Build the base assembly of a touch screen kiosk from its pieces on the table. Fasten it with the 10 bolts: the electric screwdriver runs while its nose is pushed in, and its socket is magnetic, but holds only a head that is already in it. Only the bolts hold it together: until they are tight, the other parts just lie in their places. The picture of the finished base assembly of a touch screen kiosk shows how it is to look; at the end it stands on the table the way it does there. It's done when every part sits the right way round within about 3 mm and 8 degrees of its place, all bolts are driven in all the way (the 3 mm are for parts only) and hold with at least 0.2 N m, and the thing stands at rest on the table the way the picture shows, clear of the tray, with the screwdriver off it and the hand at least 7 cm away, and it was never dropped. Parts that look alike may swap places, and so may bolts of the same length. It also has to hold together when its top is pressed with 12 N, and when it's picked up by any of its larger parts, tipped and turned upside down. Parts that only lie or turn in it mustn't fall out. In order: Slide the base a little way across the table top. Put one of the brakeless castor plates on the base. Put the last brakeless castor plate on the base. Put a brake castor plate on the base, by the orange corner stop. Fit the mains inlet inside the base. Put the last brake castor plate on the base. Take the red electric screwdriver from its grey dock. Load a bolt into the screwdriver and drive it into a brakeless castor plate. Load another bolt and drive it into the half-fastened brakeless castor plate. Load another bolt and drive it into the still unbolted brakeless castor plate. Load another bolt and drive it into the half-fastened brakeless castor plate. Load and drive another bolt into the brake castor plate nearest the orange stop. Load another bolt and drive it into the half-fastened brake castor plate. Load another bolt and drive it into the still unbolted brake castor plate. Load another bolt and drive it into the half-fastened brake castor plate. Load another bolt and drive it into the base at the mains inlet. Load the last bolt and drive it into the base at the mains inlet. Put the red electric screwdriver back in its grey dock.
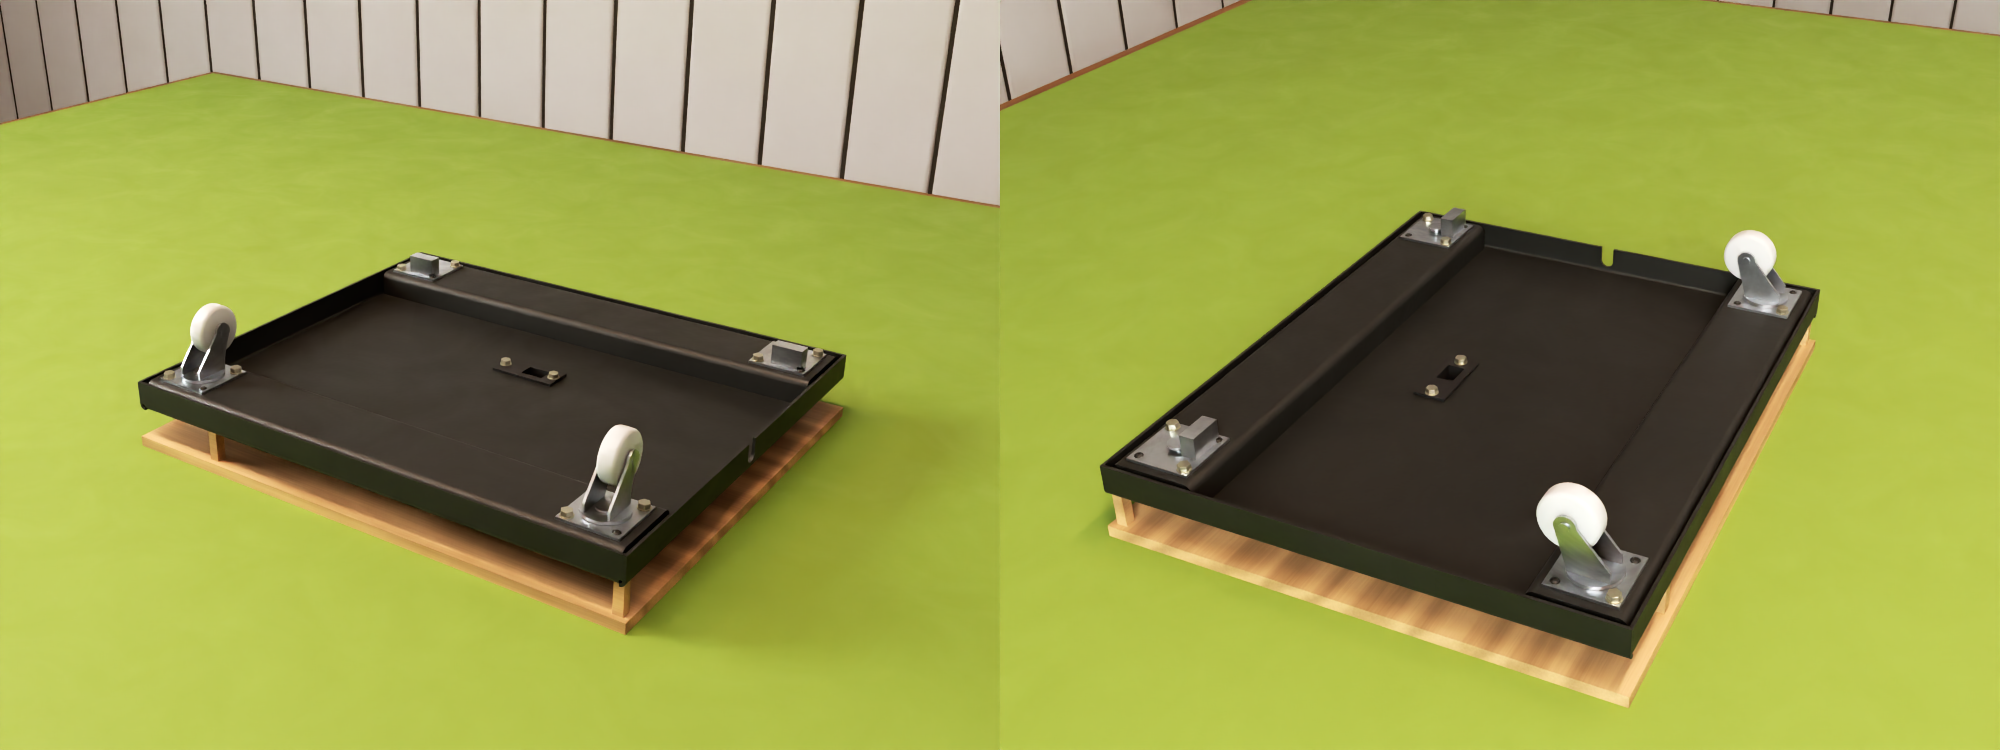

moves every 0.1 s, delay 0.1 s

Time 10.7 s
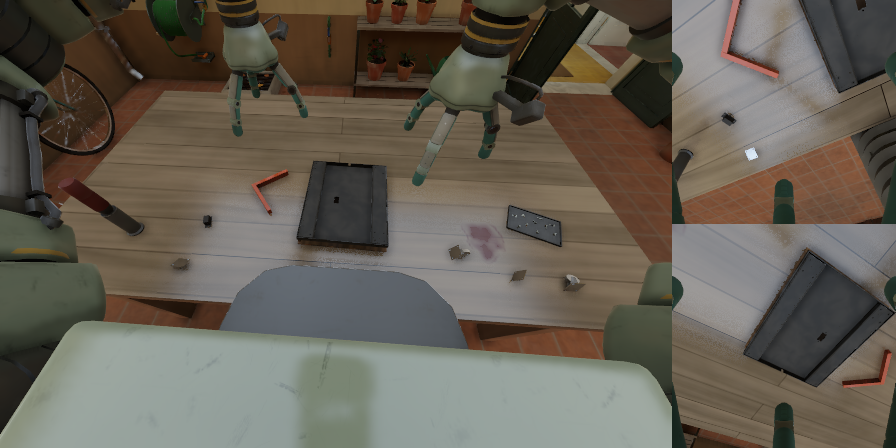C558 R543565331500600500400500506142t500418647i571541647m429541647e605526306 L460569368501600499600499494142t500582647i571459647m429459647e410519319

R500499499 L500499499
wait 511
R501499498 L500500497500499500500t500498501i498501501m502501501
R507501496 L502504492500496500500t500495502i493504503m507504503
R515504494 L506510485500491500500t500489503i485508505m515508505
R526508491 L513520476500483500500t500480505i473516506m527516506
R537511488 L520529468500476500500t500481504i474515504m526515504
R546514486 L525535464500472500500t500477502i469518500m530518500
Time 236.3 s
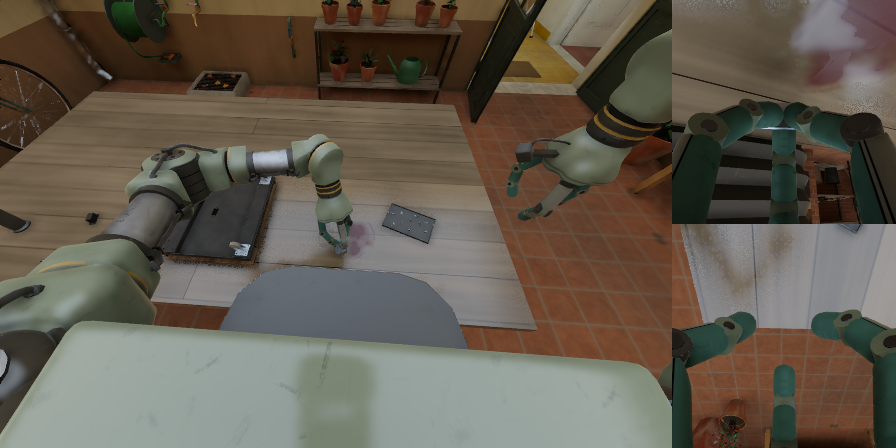C558 R591584317500600500553500585046t500469647i526516647m473516647e638533265 L500636322522586453562524574003t500509646i508495645m492495645e424577324

L466517515472497490500
L479518510482498493500
L488517504
L495512501
L498508499499500500500m504502497
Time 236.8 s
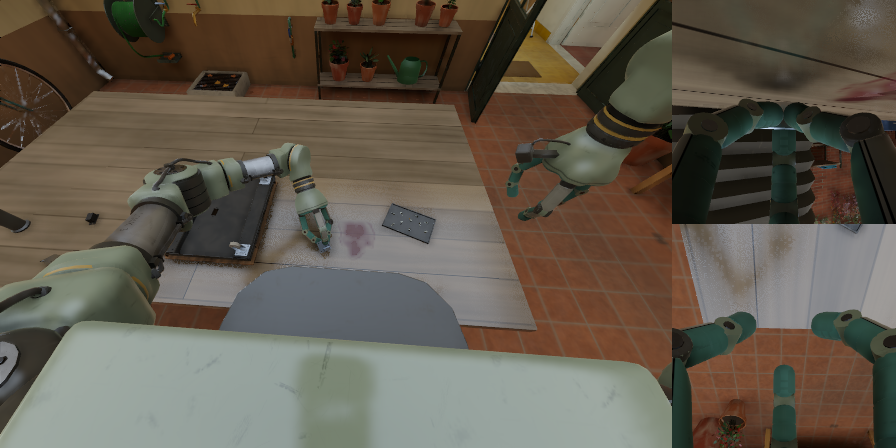C558 R591584317500600500553500585046t500469647i526516647m473516647e638533265 L489642327533563430564540566003t500509646i508495645m492495645e421583321

Lt500499500i499500500m502501499
Lt500501500i501500500m499500500
L499499500t500502500i502499500m498499500
Lt500503500i503498500m498499500
L499498500t500503500
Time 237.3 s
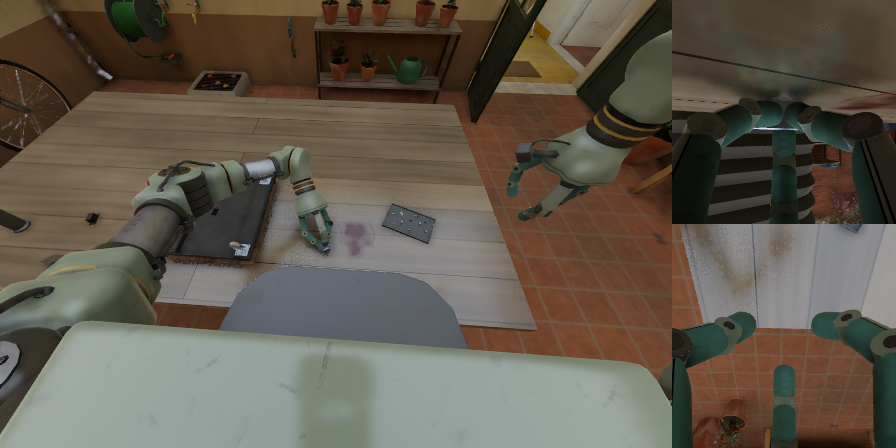C558 R591584317500600500553500585046t500469647i526516647m473516647e638533265 L489644327533563430563540566005t500510646i510495645m490495646e422584321

Li500499500
Lt500502500i500500501m499499500
Lt500503501i502499501m497498501
L498498501t500503501
L497497503
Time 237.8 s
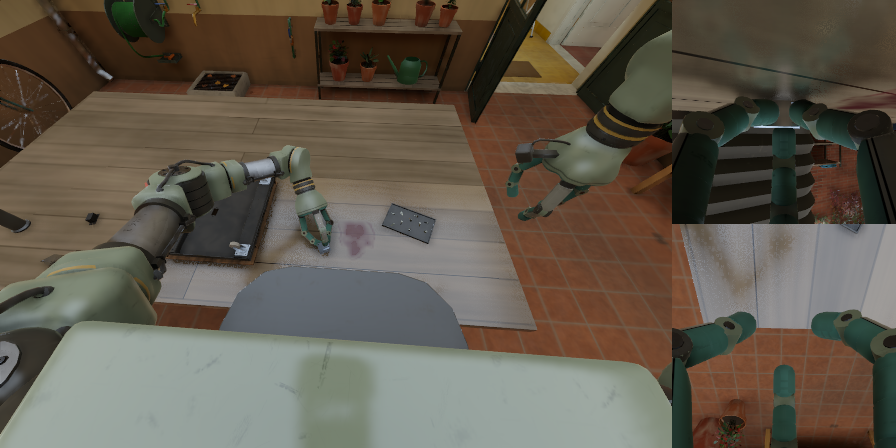C558 R591584317500600500553500585046t500469647i526516647m473516647e638533265 L489644327533563430563540566012t500514646i512493646m488493646e423584321

L496497506
L496498508t500501500i501499500
L494497511
L493496512
L493490513
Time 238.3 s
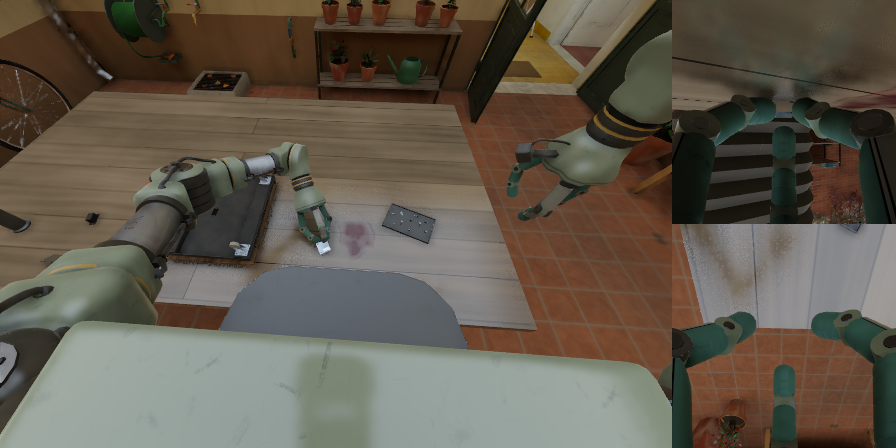C558 R591584317500600500553500585046t500469647i526516647m473516647e638533265 L487643331533563430563540566015t500516647i514492646m487492647e424582322

L493485512
L494481509
L495482506
L497487502
hold
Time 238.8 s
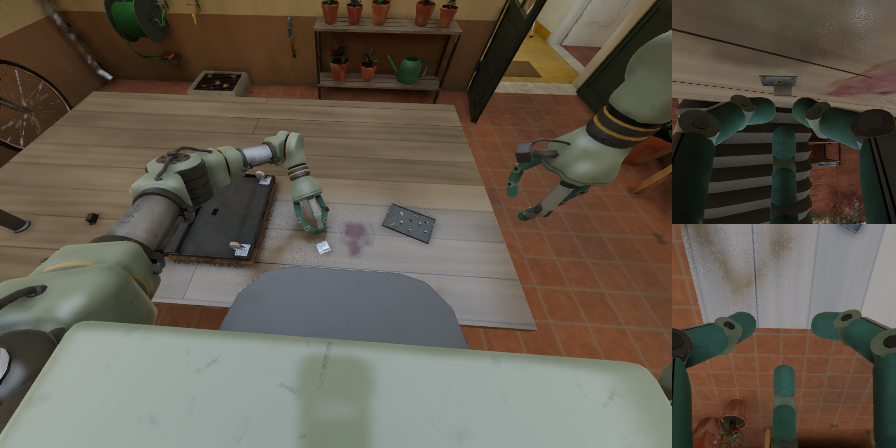C558 R591584317500600500553500585046t500469647i526516647m473516647e638533265 L485638335533563430563540566016t500516647i514492646m487492647e424579324

hold
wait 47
Lt500501500i501499500m499499500
L500498496504501501500
L501496493509501504500t500503500i502499500m497498500
L504493487517501507500t500503500i503499500
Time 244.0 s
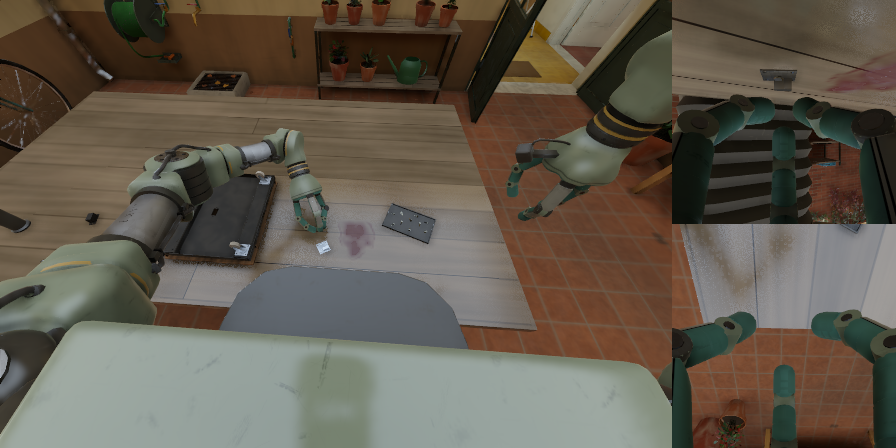C558 R591584317500600500553500585046t500469647i526516647m473516647e638533265 L485637335532564431564539566017t500517647i514491646m486492647e423577324

L507491482525500511500t500501500i501500500m499499500
L509492477532500513500t500503500i504498500m497498500
L511493474536501515500t500501500i501499500m499500500
L512496473538501516500t500504500i504498500m496498500e500487504
L513501473537501516500
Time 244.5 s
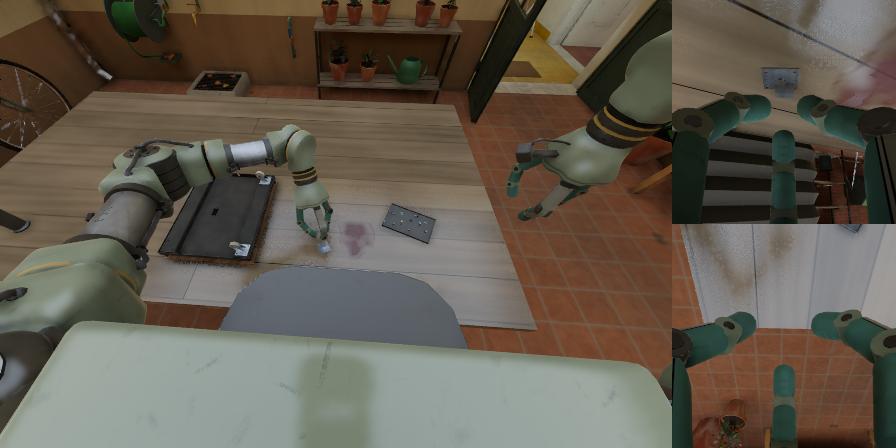C558 R591584317500600500553500585046t500469647i526516647m473516647e638533265 L488635329520588457559525577024t500520647i518490646m483490647e415573323

L511504476533500513500
L508506481525500509500
L504505487516500506500
L501503493508500503500
hold
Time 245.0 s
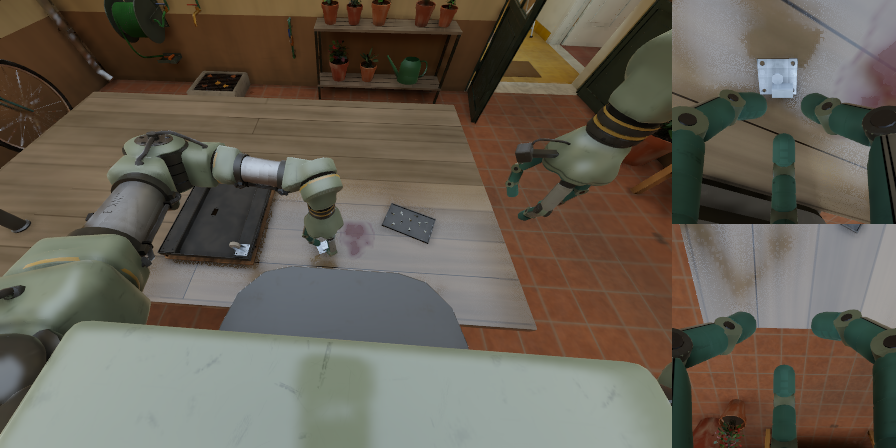C558 R591584317500600500553500585046t500469647i526516647m473516647e638533265 L492637322502600498558501582030t500523647i520489646m480488647e421570326

hold
hold
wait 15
L499502499
L500507499
L500514498
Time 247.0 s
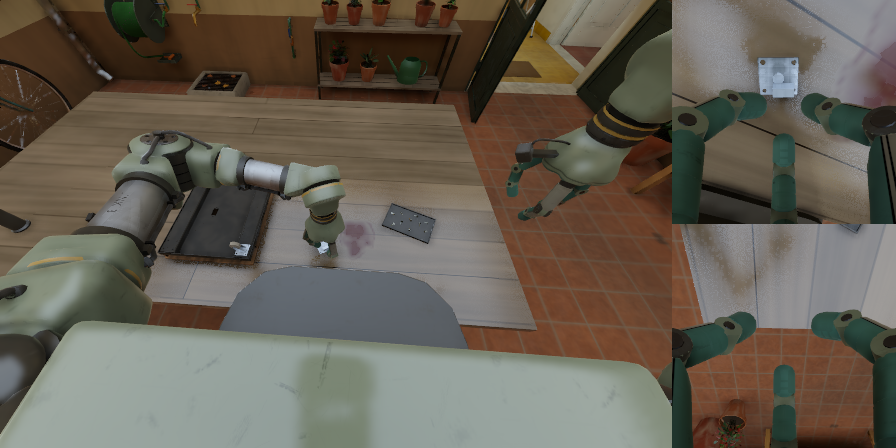C558 R591584317500600500553500585046t500469647i526516647m473516647e638533265 L492638321501600500557499582030t500523647i520489646m480488647e422570326

L500518498
L499517497500500501500
L499513498
L499508498
L499503499
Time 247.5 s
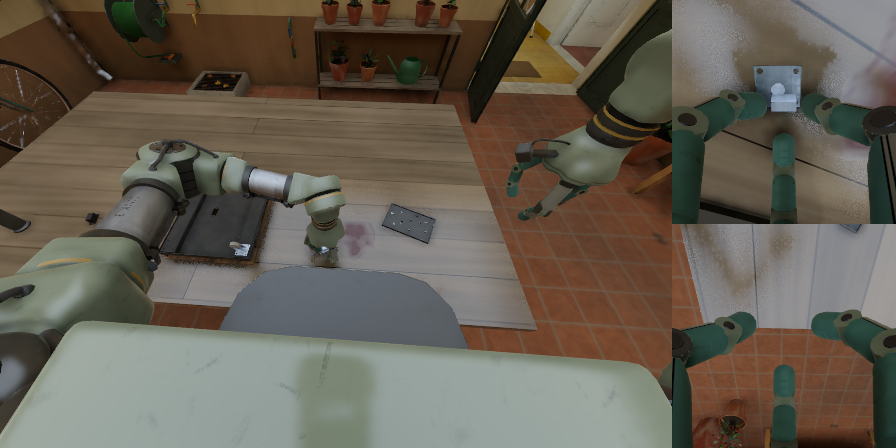C558 R591584317500600500553500585046t500469647i526516647m473516647e638533265 L492644321500600500557500582030t500523647i520489646m480488647e423574325

hold
Lt500499500i500499501m501500500
Lt500498499i498500500m502502499
Lt500496499i495502499m506503498
Lt500496499m506503498
Lt500497499
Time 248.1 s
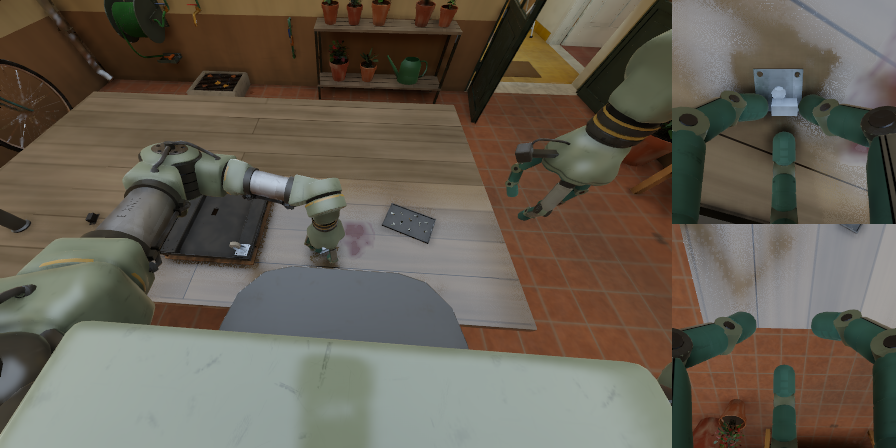C558 R591584317500600500553500585046t500469647i526516647m473516647e638533265 L492645321500600500557500582022t500519646i517490645m484491645e424574325

Lt500498499i497502499m502502499
Lt500497499m502502499
L499500499
L499501499
L499502499i498502499
hold
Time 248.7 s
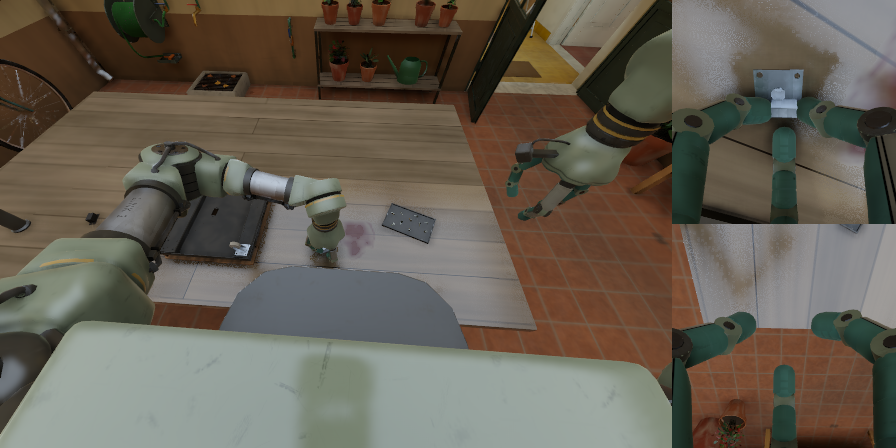C558 R591584317500600500553500585046t500469647i526516647m473516647e638533266 L492645321500600500557500582018t500518645i515491645m487493644e423574325

L499500499
L499498499
L499495499
L499491499
L499485500
L499478500
L500476500
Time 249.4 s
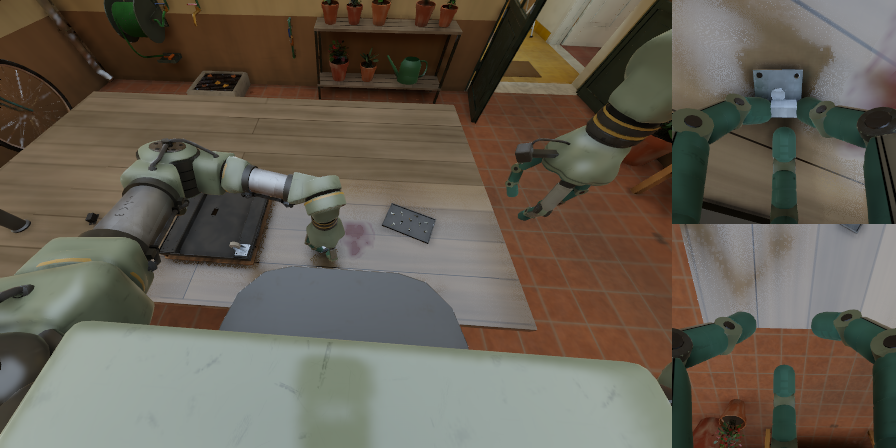C558 R591584317500600500553500585046t500469647i526516647m473516647e638533265 L492642321500600500557500582018t500518645i515491645m487493644e423572326

L499478499
L499484499
L499491499
hold
hold
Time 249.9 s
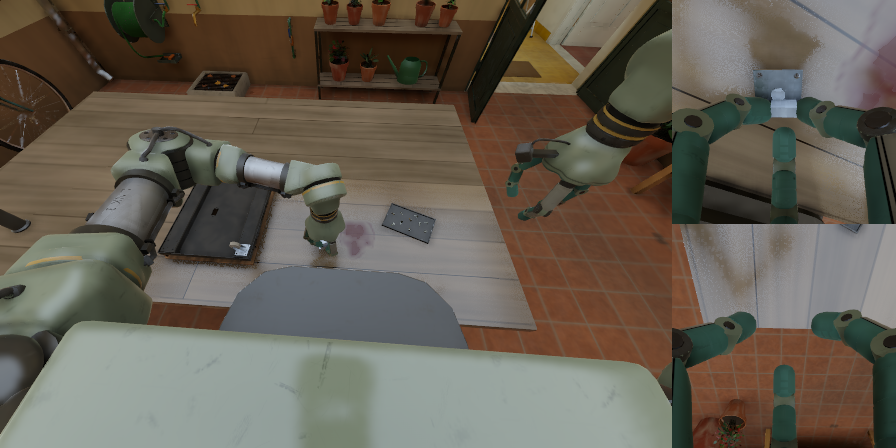C558 R591584317500600500553500585046t500469647i526516647m473516647e638533265 L492636321500600500557500582018t500518645i515491645m487493644e423568327

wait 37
L498499500
L493498503500498500500
L486497509500496500500
L474495516500492500500
L463493523500489500500
L454492529500486500500
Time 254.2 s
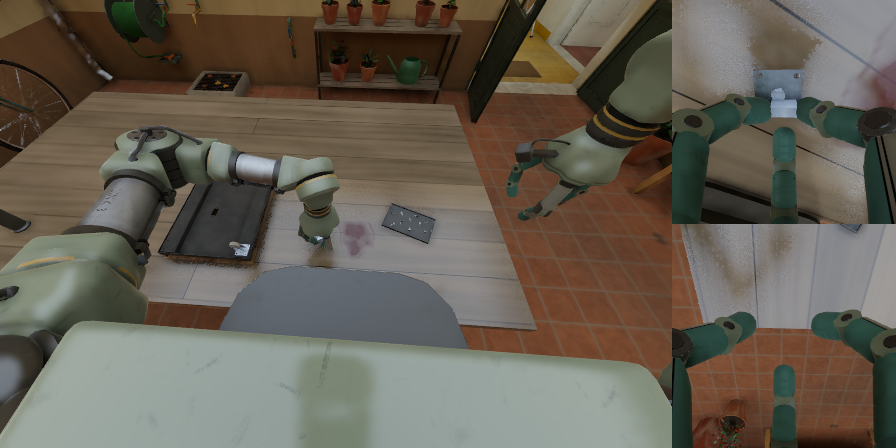C558 R591584317500600500553500585046t500469647i526516647m473516647e638533265 L487635324500600500553500585018t500518645i515491645m487493644e419567326

L449490533501484500500
L447489536501484500500
L446488537501484500500
L446488536500484500500
L446489535500484501500
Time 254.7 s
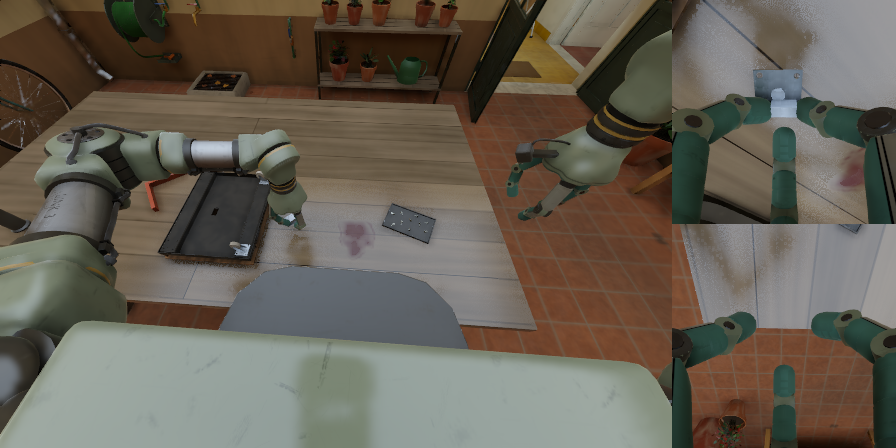C558 R591584317500600500553500585046t500469647i526516647m473516647e638533265 L466631338500600500533500594018t500518645i515491645m487493644e402563319

L446490534500484501500
L447491534501483501500
L447492533501483500500
L448493533501484500500
L448494533501484500500
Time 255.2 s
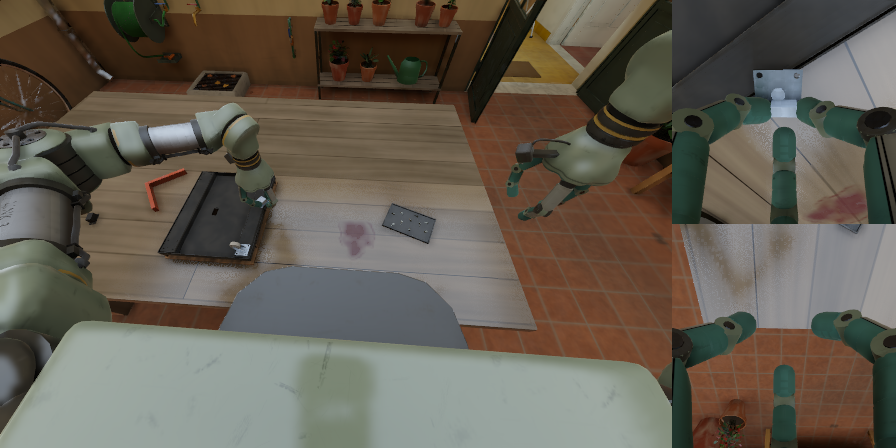C558 R591584317500600500553500585046t500469647i526516647m473516647e638533265 L444628353499600500510500600018t500518645i515491645m487493644e390559312

L449494535501484501500
L449495535501484501500
L448496535500484501500
L447498535501483501500
L446499534501483501500
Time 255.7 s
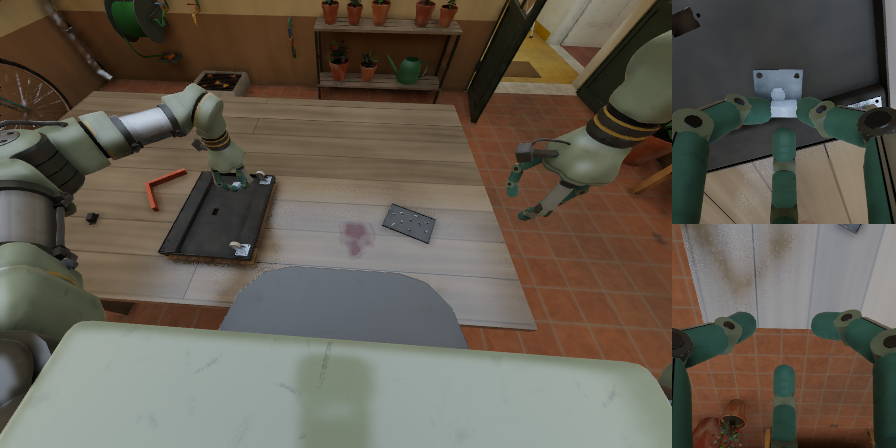C558 R591584317500600500553500585046t500469647i526516647m473516647e638533265 L423627367499600500487500599018t500518645i515491645m487493644e386557309

L447499533501484501500
L447499532501484501500
L449498530501485500500
L452499528501485501500
L462503521501488501500
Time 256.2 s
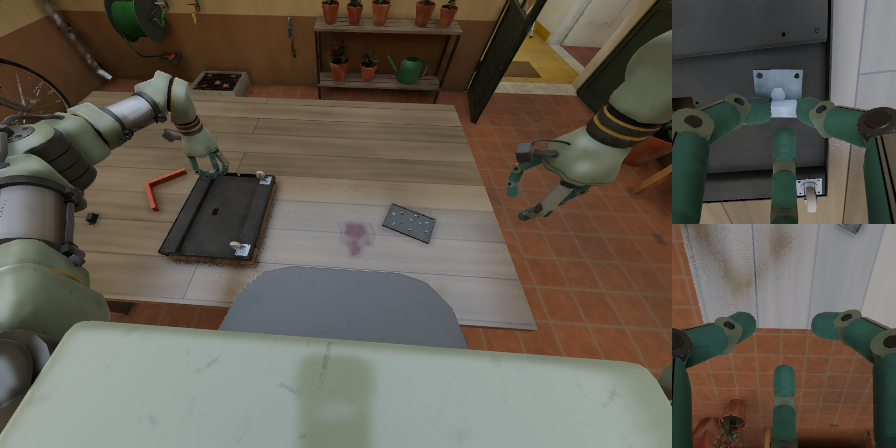C558 R591584317500600500553500585046t500469647i526516647m473516647e638533265 L401627381499600500464499593018t500518645i515491645m487493644e389557311

L474508515501492501500
L485511507501496501500
L494510503
L498507500
hold
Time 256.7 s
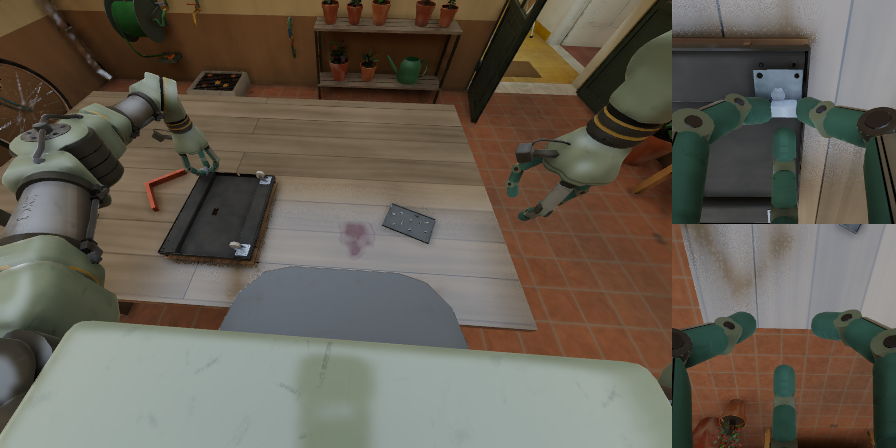C558 R591584317500600500553500585046t500469647i526516647m473516647e638533265 L392630386498600501456499590018t500518645i515491645m487493644e396559316

hold
hold
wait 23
L500500498
L500503498500500501500
L501507497500500502500
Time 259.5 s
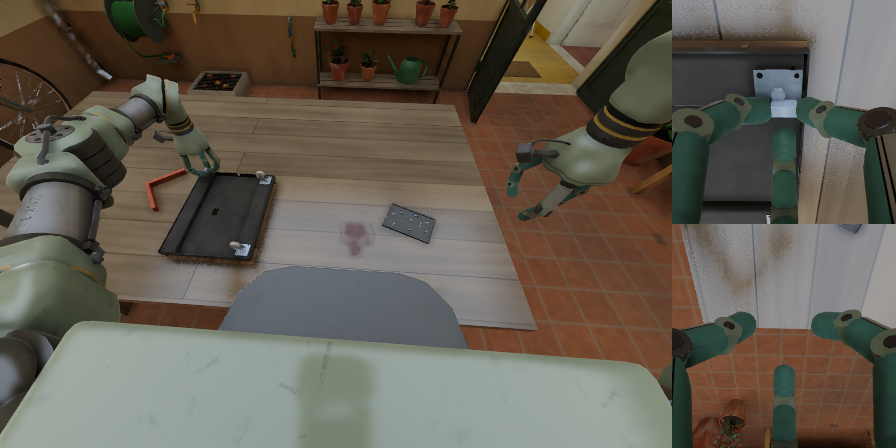C558 R591584317500600500553500585046t500469647i526516647m473516647e638533265 L392631386497600501456498590018t500518645i515491645m487493644e396560316

L501509497500500503500
L501509498
L500506499
L500503499
L500501499
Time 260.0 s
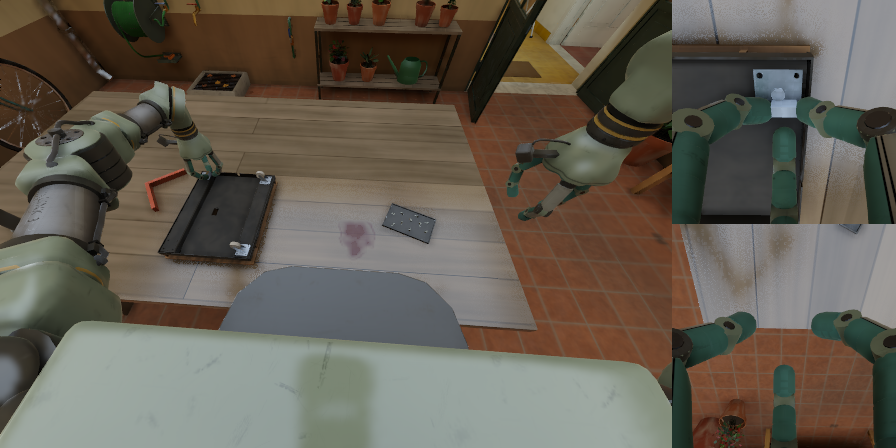C558 R591584317500600500553500585046t500469647i526516647m473516647e638533265 L392635386495600501456497590017t500517645i515490645m487493644e397562317

L500500498
hold
hold
L500500497
L501500498m501500500
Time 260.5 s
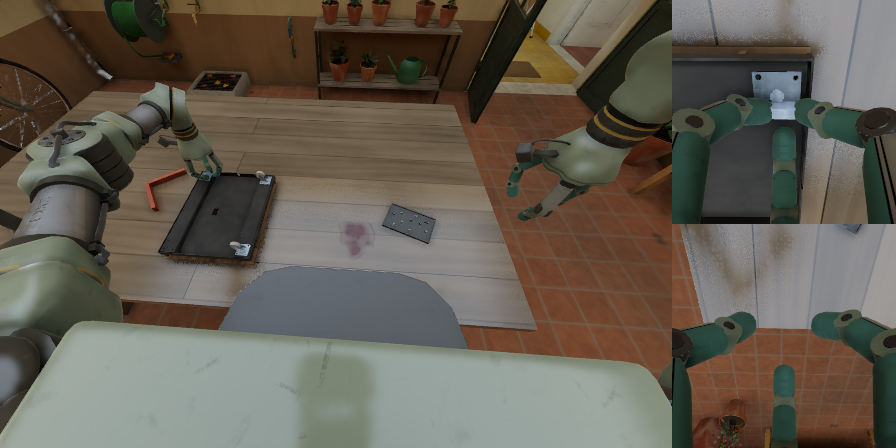C558 R591584317500600500553500585046t500469647i526516647m473516647e638533265 L392636386495600501456497590016t500516645i514491644m487493644e398562317

Lt500499500
hold
Li499501500
hold
L500500498i498501500
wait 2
L499500498i499501500
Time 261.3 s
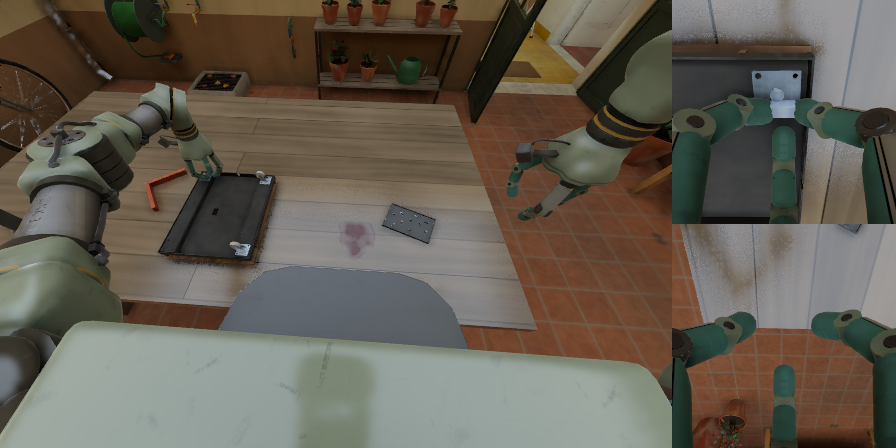C558 R591584317500600500553500585046t500469647i526516647m473516647e638533265 L392636386495600501456497590015t500516645i514492644m488493644e398562317

Lt500502501i502500501m497499502
Lt500505501i506497502m493496502
L500499499i505498502m494497502
L500497499t500507501i508496502m493496501
L501495499i507497502
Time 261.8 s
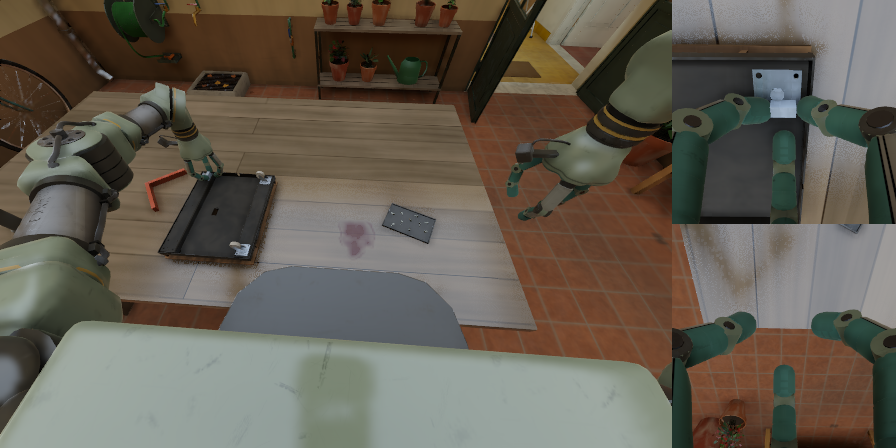C558 R591584317500600500553500585046t500469647i526516647m473516647e638533265 L392636386495600501456497590023t500520646i516490645m483490646e398562317

L501489498
L502482497i503499501
L501476497i500500501
L501475496i499500500
L500480497
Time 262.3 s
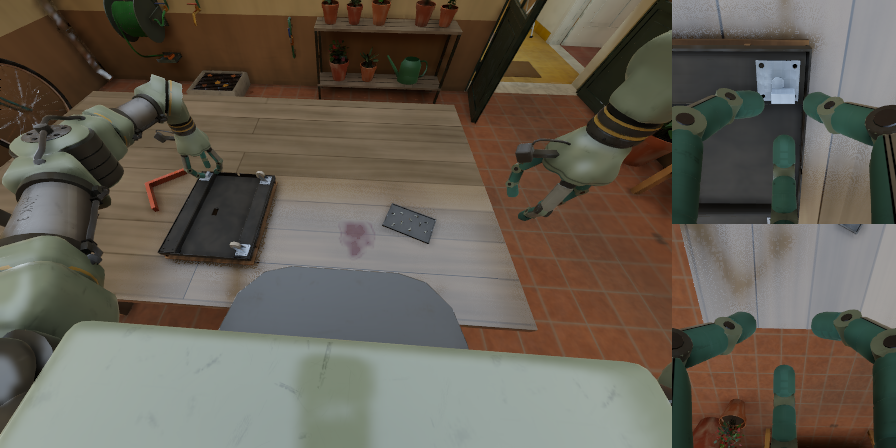C558 R591584317500600500553500585046t500469647i526516647m473516647e638533265 L392629386495600501456497590033t500524646i522488647m479488646e395558316

hold
hold
L500498498
hold
hold
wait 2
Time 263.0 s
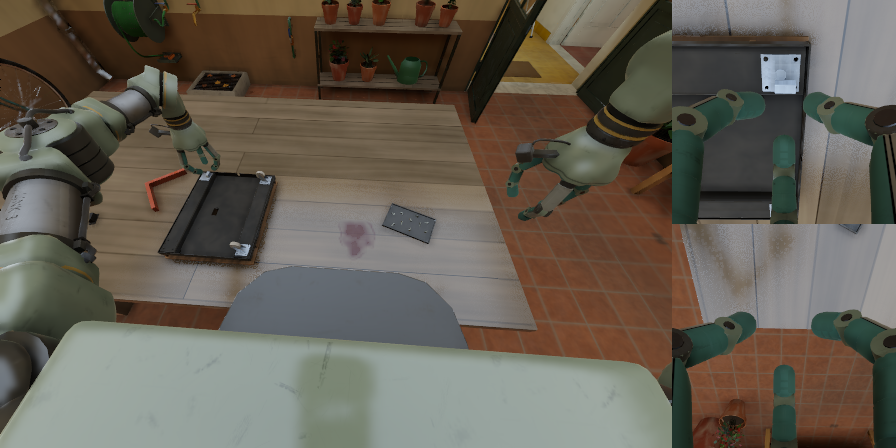C558 R591584317500600500553500585046t500469647i526516647m473516647e638533265 L392627385495600501456497590033t500524646i521488647m479488646e394557315

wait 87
B500501500
B500507500
B500516500
B500526500
B501535500
B501544499
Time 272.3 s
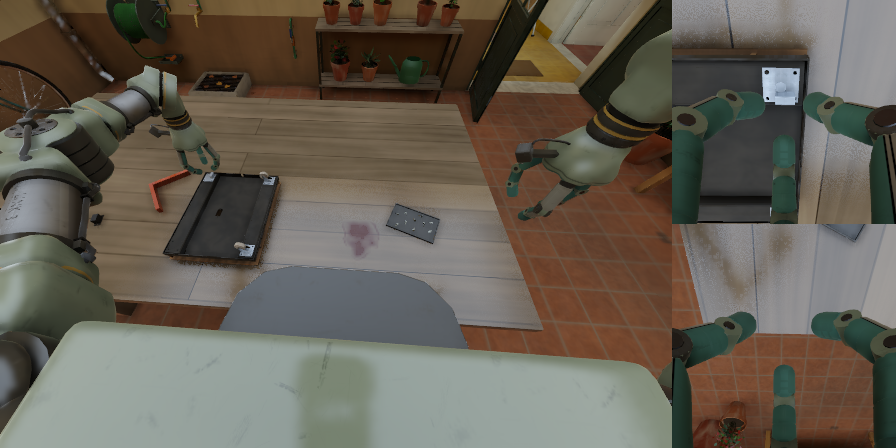C558 R591585317499600500553500585046t500469647i526516647m473516647e636533265 L391626386494600501456497590033t500524646i521488647m479488646e392557315

B501552499
B500558499
B500563500
B501567499
B501570499
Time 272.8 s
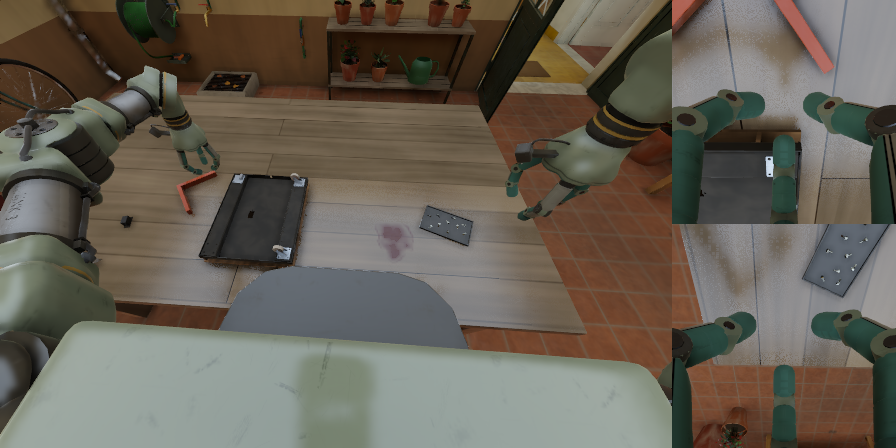C558 R591584317500600500553500585046t500469647i526516647m473516647e638533265 L392627385495600501456497590033t500524646i521488647m479488646e394557315

B501571499
B501571500
B501569500
B501566499
B501562499
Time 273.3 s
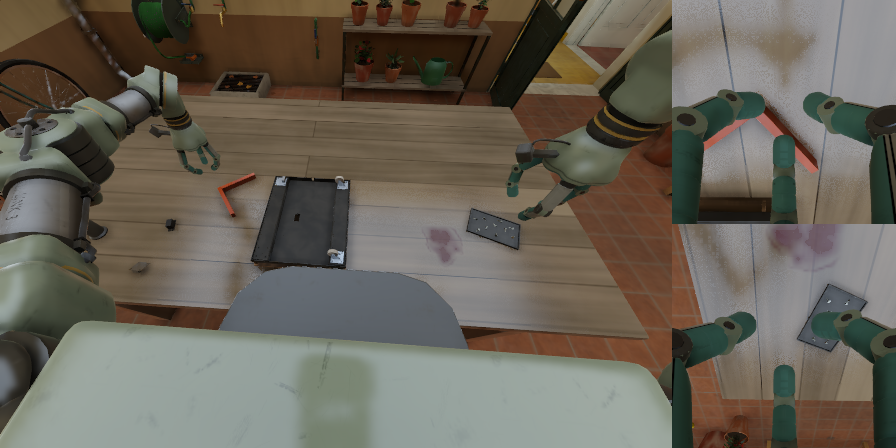C558 R591584317500600500553500585046t500469647i526516647m473516647e639533265 L393627385495600501456497590033t500524646i521488647m479488646e395557315

B500557500
B500550500
B500543500
B501534499
B501524500
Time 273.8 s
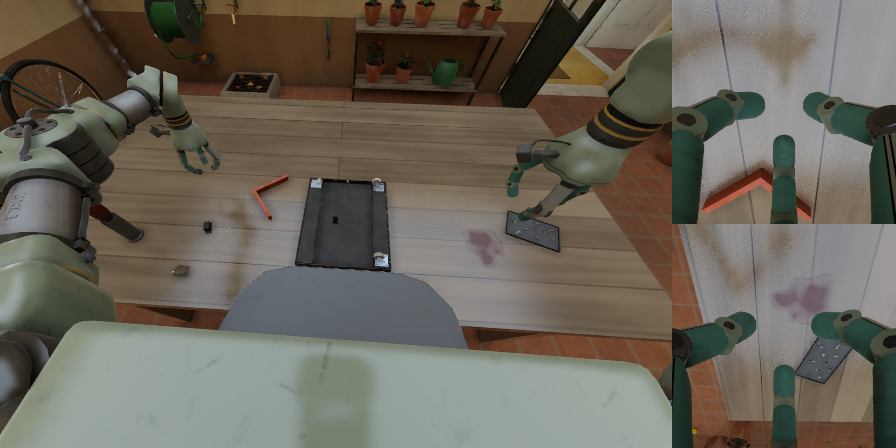C558 R592584317500600500553500585046t500469647i526516647m473516647e640533265 L393627386495600501456497590033t500524646i521488647m479488646e395557315

B500514500
hold
hold
hold
hold
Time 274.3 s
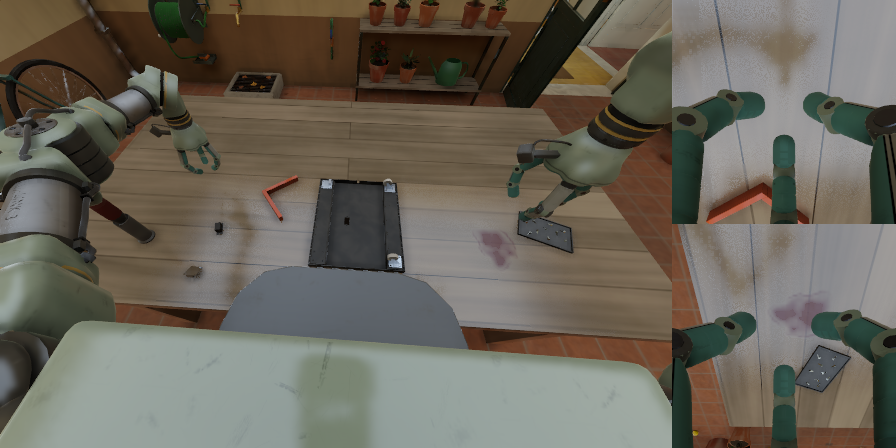C558 R592584317500600500553500585046t500469647i526516647m473516647e639533265 L393627385495600501456497590033t500524646i521488647m479488646e395557315

hold
hold
hold
hold
hold
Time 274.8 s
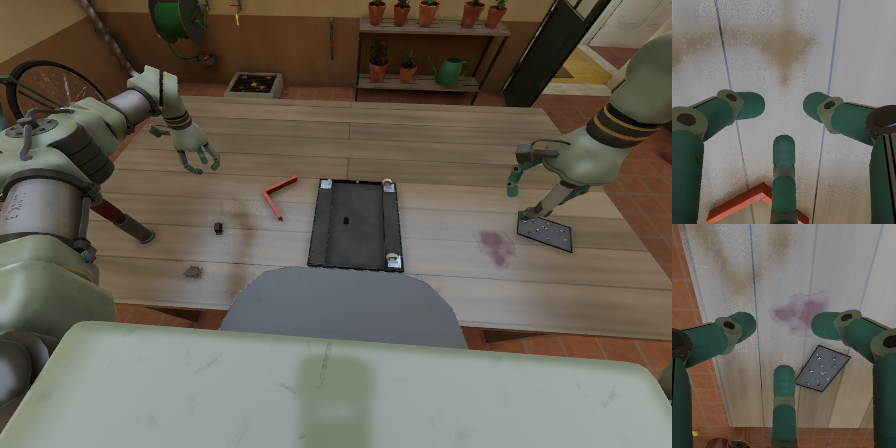C558 R591584317500600500553500585046t500469647i526516647m473516647e639533265 L393627385495600501456497590033t500524646i521488647m479488646e395557315

hold
hold
hold
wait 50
L500499497500499500500
L501499492500495500500
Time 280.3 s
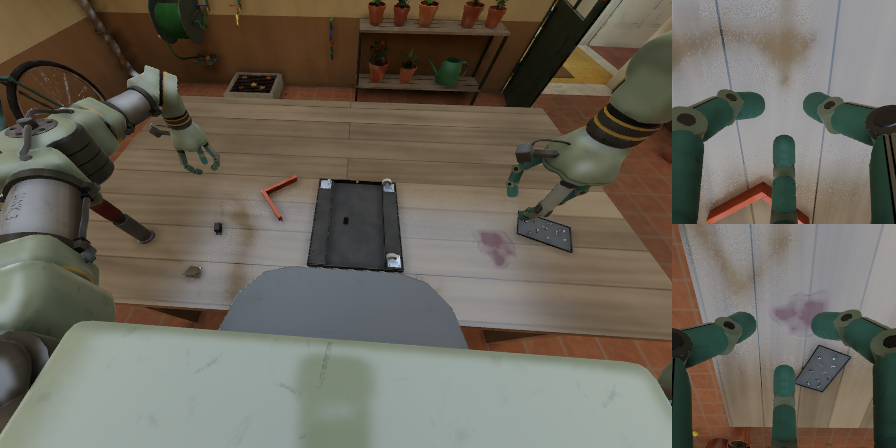C558 R591584317500600500553500585046t500469647i526516647m473516647e638533265 L392627385495600501456497590033t500524646i521488647m479488646e394557315

L502500485501490500500t500502500i502499500m498499500
L505503473501480499500
L508505462502471498500t500503500i503499500m497498500
L510506453502464498500i502499500
L511506449502460498500t500503500i503498500m497498500
